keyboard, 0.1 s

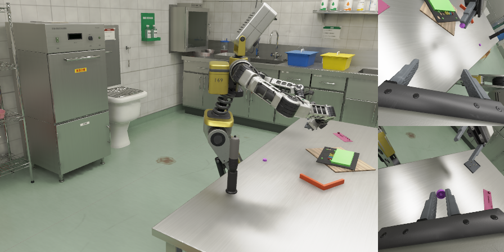R 686 568 1773, -6 58 81, 76 -50 42, 20. L 712 570 2004, -10 57 -82, -90 -41 -17, 94. Base. Camera 1443, 1 31 95, 100 -2 0

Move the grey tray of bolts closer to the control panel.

R> d9 f5 s18 k6 q2 l1 x3 L> d11 f5 w11 i5 e3 l4
